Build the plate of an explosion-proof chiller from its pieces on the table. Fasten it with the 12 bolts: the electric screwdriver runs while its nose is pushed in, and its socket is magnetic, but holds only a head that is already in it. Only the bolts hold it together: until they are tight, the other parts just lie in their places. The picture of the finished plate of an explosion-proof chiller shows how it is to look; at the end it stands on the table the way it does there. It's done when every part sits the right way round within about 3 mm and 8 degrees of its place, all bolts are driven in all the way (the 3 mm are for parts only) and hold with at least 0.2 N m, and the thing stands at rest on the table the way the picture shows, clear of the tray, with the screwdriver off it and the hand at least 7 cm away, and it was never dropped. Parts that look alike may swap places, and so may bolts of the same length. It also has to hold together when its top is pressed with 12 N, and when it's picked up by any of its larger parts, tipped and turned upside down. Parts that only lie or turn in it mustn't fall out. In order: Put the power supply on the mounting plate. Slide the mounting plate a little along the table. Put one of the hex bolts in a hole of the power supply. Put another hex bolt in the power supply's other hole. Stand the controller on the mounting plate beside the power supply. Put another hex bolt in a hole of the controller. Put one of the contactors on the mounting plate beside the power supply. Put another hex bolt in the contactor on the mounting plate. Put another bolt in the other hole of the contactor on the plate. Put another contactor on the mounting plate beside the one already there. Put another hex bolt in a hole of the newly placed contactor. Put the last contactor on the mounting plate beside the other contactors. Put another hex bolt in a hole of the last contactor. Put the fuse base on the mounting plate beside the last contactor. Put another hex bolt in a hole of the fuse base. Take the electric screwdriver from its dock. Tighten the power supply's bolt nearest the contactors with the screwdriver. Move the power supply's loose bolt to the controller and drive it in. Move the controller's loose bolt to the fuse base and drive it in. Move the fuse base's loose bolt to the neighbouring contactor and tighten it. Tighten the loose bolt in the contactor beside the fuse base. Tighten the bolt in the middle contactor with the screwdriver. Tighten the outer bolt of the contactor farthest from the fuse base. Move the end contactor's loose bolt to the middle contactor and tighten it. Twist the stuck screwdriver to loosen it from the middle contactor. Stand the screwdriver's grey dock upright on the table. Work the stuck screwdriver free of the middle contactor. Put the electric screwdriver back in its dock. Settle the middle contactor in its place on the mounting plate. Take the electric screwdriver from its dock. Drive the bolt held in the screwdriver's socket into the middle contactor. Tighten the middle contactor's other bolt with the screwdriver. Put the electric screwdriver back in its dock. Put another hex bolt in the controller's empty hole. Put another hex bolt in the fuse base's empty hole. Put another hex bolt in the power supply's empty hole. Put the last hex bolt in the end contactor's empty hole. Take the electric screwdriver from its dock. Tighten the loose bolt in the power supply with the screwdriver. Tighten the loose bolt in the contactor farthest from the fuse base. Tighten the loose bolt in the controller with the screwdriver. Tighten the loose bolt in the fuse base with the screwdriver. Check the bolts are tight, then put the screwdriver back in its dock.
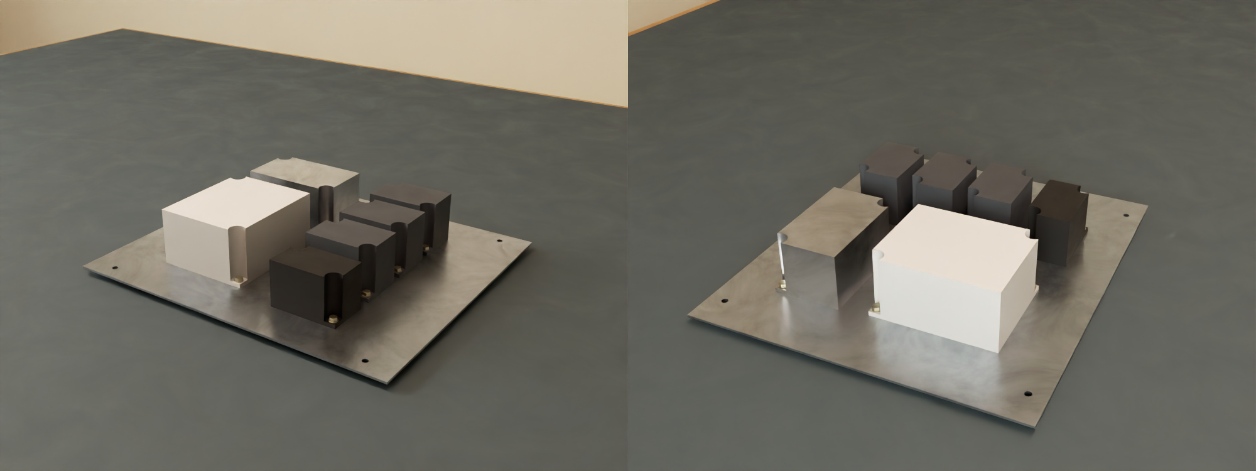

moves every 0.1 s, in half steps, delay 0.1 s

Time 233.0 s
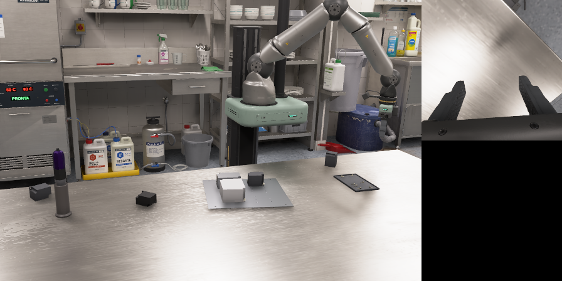C517 R683624682501600500541499591071e621498688

hold
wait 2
B500495500
B500483500
B500470500
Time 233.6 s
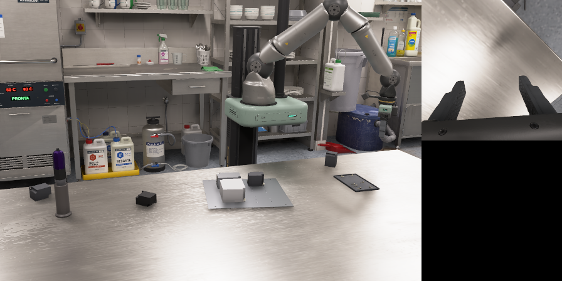C517 R682624682501600500542499591071e620498687

B500458500
B500449501
B500443501
B500439501
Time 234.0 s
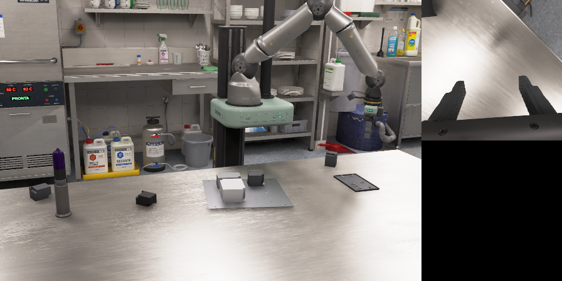C517 R663624676501600500542499591071e604498682

B500440500
B500443500
B500450500
B500459501
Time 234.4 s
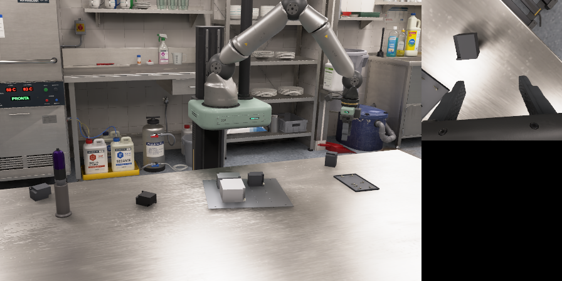C517 R638624668502600500542499591071e579498674

B500470501
B500483500
hold
hold
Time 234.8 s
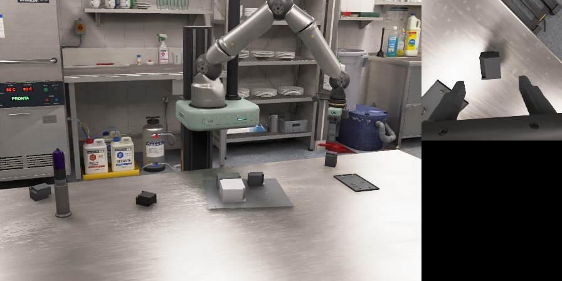C517 R627623664502600500542499591071e565498670

hold
hold
R500500500
hold
hold
